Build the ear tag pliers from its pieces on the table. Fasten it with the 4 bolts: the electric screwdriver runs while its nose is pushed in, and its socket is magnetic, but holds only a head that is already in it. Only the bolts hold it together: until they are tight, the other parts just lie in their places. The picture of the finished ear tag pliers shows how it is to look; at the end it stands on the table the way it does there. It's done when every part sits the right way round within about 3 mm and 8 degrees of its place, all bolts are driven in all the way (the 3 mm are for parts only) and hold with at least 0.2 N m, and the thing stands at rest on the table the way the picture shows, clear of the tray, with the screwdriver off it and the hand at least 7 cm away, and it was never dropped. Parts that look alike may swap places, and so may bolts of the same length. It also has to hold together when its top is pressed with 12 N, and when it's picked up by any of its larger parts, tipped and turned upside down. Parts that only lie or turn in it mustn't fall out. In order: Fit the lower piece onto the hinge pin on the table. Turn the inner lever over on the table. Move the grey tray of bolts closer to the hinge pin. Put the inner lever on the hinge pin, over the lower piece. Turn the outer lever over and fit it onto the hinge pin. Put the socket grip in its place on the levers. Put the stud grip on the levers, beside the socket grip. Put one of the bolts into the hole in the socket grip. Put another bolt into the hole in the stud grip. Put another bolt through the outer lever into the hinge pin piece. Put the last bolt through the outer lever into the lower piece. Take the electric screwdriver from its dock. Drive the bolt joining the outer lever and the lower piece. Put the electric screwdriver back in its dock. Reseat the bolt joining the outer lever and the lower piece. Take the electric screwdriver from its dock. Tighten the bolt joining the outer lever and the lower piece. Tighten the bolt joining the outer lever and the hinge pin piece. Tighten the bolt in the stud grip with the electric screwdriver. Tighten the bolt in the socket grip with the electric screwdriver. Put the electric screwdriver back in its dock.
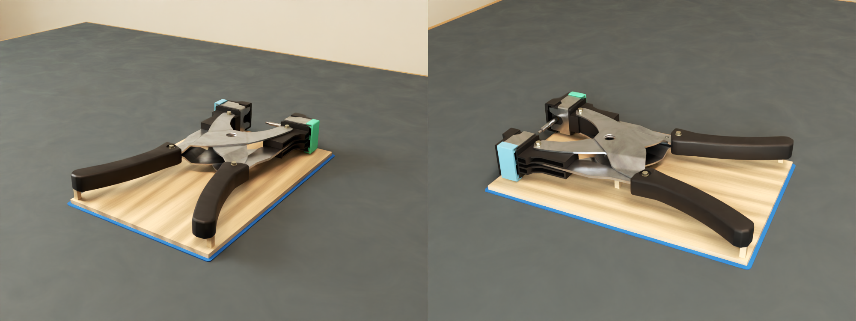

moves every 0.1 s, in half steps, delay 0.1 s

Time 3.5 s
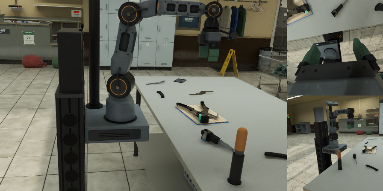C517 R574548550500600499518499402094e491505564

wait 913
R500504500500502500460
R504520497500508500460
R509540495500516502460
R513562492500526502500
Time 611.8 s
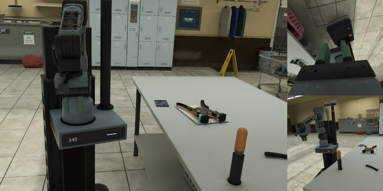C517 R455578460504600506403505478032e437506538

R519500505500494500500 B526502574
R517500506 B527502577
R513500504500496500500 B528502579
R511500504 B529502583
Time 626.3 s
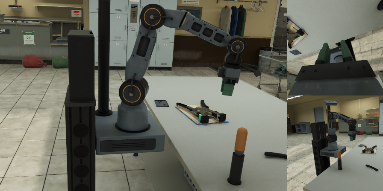C517 R591579528495600506488505401032e514506539

R533528493
R551544488
R564554484
R574562483
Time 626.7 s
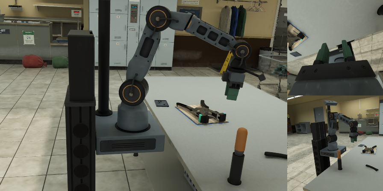C517 R598584527495600506488505401042e521508537

R580566482
R580568482
R578566482500502498500
R578566482
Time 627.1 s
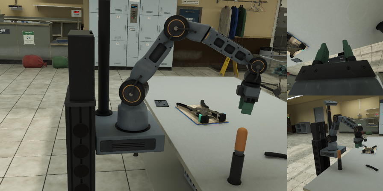C517 R611595524494600506488505401042e539516534

R580566480
R580568480
R578570480
R578568480
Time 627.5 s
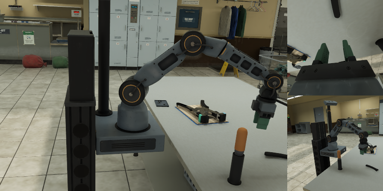C517 R628609520495600506487506401042e555531531

R580566480
R570562483
R557554488
R539542492
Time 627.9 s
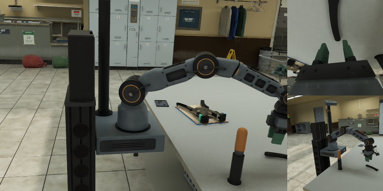C517 R644623516495600506487506401042e569552528

R524532496
R512518500
hold
hold
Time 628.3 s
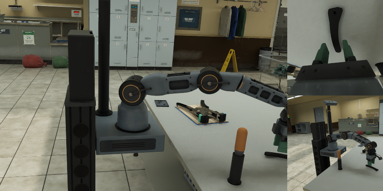C517 R651632515495600506487505401042e573565527

hold
hold
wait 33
R500504500
R502510500
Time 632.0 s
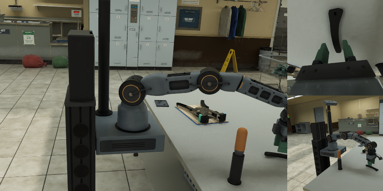C517 R651632515495600506487505401042e573565527

R502520498
R500528498
R500530500
R500526500
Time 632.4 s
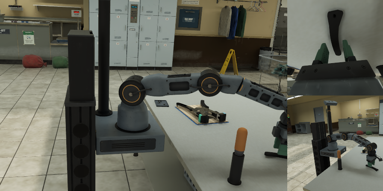C517 R652636515495600506487505401042e573567527

R500520498
R500514498
hold
R500502502
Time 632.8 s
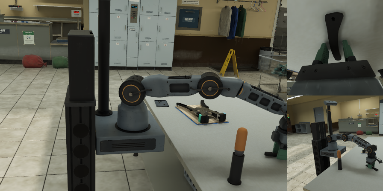C517 R652640514495600506487505401042e574570527

R500500500500500500460
R500500500500500500460
R500500500500500500460
hold
R500500500
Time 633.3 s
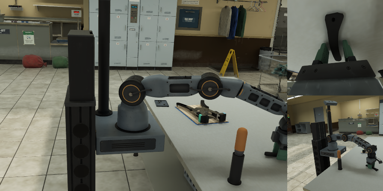C517 R652640515495600506487505401042e574570527

R500500500500500500464
hold
hold
hold
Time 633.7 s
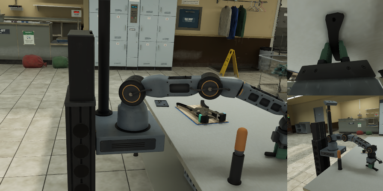C517 R652640515495600506487505401023e574570527

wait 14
R500494500
R498486502
R494478513500502498500
R488474526500506498500
R475472546498508498500
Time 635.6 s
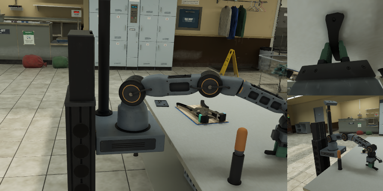C517 R651638515496600506487505401023e573567527

R465474562497510496500
R455476579497512496500
R449480591497514496500
R445484595497514496500
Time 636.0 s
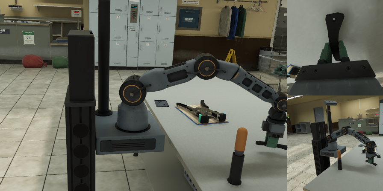C517 R646633525499600505481504402023e568549534

R443482595497514496500
R443482595497516496500
R445482595497516496500
R445484595497514494500
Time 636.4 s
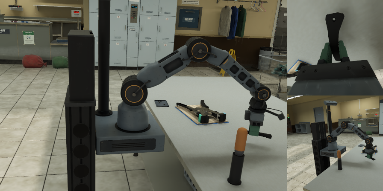C517 R634630545503600503471503404023e560535544

R442484598497514494500
R440482598497514496500
R444482597497514496500
R445482595497514496500
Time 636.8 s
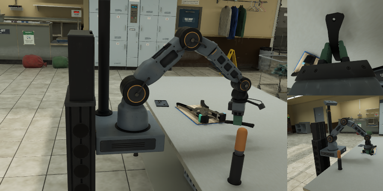C517 R621626568507600500460503408023e550526553

R446482597497516496500
R443484595497516496500
R443488595497514494500
R444492597497514494500
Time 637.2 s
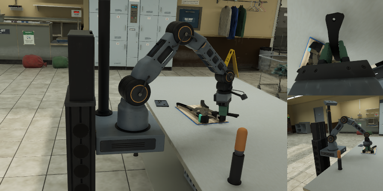C517 R609622588511599496450502413023e542522562

R444496597497514496500
R445498595497516496500
R445498593497516494500
R445500595497514494500
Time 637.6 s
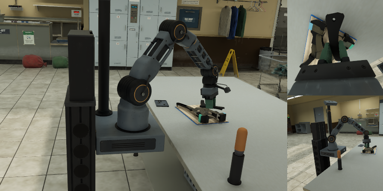C517 R597621608514599493441502419023e536521571

R447500595497514496500
R445500595497514496500
R441502596497514494500
R441510594499514494500
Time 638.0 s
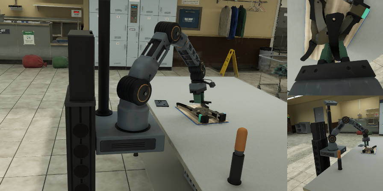C517 R587621626516598489434503425023e532524581

R446518587499514496500
R456524573497512496500
R466526560497510496500
R477526538500506498500
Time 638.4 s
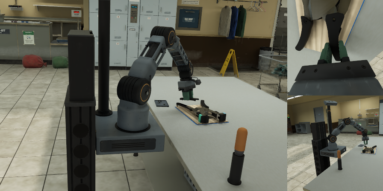C517 R574624646519597485426505433023e528531592

R487524520
R495514507
R500506502
hold
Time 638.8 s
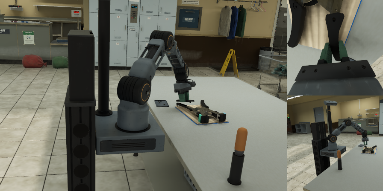C517 R571629652520597485424505435023e527535596

R500500500
hold
hold
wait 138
R502504498
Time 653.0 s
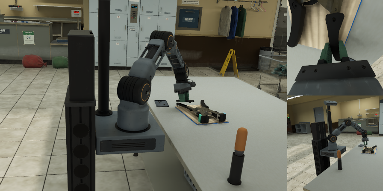C517 R571629652520597485425505435023e527535596

R504506497
R502506498
R500504500
R500504498
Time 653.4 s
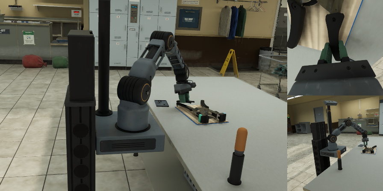C517 R571630652520597485425505435023e528535596

R500504498
R502502500
R503502504
R503502504
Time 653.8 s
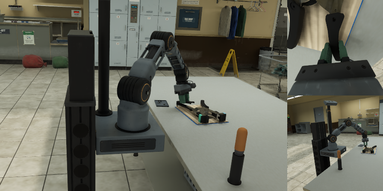C517 R571630652520597485425505435023e528536597

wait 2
R498502502
R496502501
R496502501
R499502504
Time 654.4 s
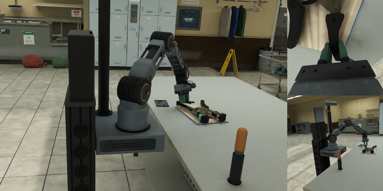C517 R571631652520597485425505435023e528536597

R499502504502500502500
R498504502507500507500
R498506500512502510500
R500508500514502512500
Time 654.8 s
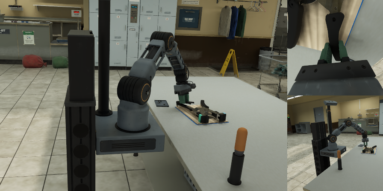C517 R571631652519597486425505435023e528536597

R502508500514500512500
R504508499512498510500
R504508499510496511500
R504508499509496509500
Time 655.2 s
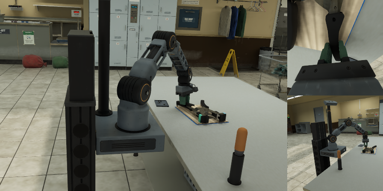C517 R571632652509599495424504435023e530535594

R502506500507498507500
hold
R500506498500502502500
R500506498500506500500
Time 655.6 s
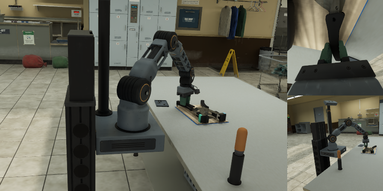C517 R572633652504600500425503434023e532535593

R499506496500508502500
R499502496500508500500
hold
R500500498500502502500
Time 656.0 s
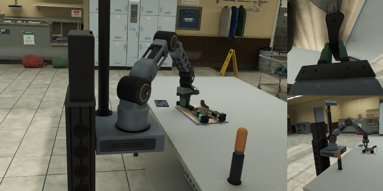C517 R572634652504600501423503436023e532535593

R502500498500500502500
R502500500502496502500
R504500499502494502500
R502502500502498502500
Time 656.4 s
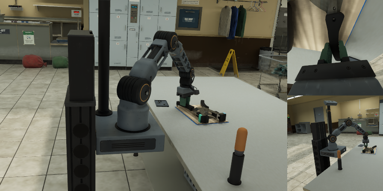C517 R572634652503600501424503436023e532535593

R502502498500502500500
hold
hold
hold
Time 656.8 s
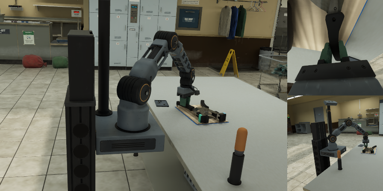C517 R572634652502600502424503435023e532535593

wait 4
R502500498500500500515
R502500498500500500510
hold
hold
hold
R500500500
hold
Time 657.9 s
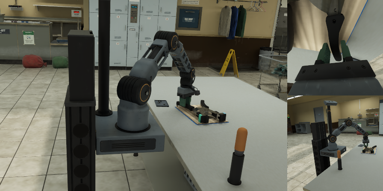C517 R572634651503600502424503435033e532535593

hold
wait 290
R498498500498500500500
R498498500496502501467
hold
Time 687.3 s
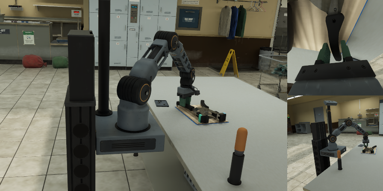C517 R572634651502600501424503435033e532535593

R500500500498500500500
hold
hold
hold
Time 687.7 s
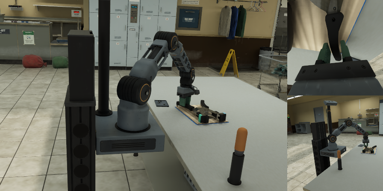C517 R572634652502600500423502436027e532535594

hold
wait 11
R500498500502500500500
R500498500502500498500
R500496500499498494500
